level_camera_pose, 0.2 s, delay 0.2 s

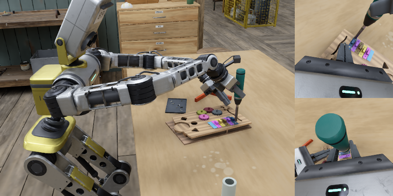R 340 521 1096, 67 71 23, 32 0 -95, 33. L 321 605 1182, 55 64 -54, -70 0 -72, 2. Base. Camera 691, -2 43 90, 100 4 0
R585630524567571523532500405033 L580651545555564446430500428002 B500500500

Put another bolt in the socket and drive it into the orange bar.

R582623526567571524533500406001 L562648545555564446430500429000
